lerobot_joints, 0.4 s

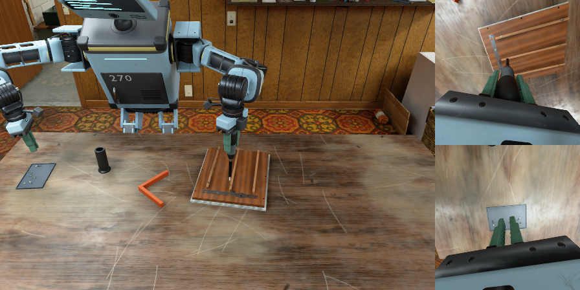R joints 126 60 -102 107 -82 77 -56, 493 -290 897, 1 16 -99, 98 21 5, 11. L joints 108 54 -63 78 -100 107 -104, 570 421 960, -1 -1 -100, -81 59 0, 36. Torso joints 384. Base. Camera 1488 387 1587, -83 -1 -56, -1 100 0
{"right_j1.pos": 126.0, "right_j2.pos": 60.1, "right_j3.pos": -101.6, "right_j4.pos": 107.5, "right_j5.pos": -82.2, "right_j6.pos": 76.9, "right_j7.pos": -56.4, "right_grip.pos": 10, "left_j1.pos": 107.6, "left_j2.pos": 53.6, "left_j3.pos": -62.6, "left_j4.pos": 78.1, "left_j5.pos": -99.7, "left_j6.pos": 106.5, "left_j7.pos": -104.4, "left_grip.pos": 33, "t1.pos": 384.3, "forward.pos": 0.0, "left.pos": 0.0, "turn_left.pos": 0.0}

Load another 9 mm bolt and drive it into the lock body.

{"right_j1.pos": 120.9, "right_j2.pos": 60.0, "right_j3.pos": -105.7, "right_j4.pos": 102.5, "right_j5.pos": -90.3, "right_j6.pos": 75.2, "right_j7.pos": -64.6, "right_grip.pos": 10, "left_j1.pos": 106.6, "left_j2.pos": 53.7, "left_j3.pos": -63.0, "left_j4.pos": 78.5, "left_j5.pos": -100.7, "left_j6.pos": 105.2, "left_j7.pos": -103.7, "left_grip.pos": 0, "t1.pos": 387.1, "forward.pos": 0.0, "left.pos": 0.2, "turn_left.pos": 0.0}
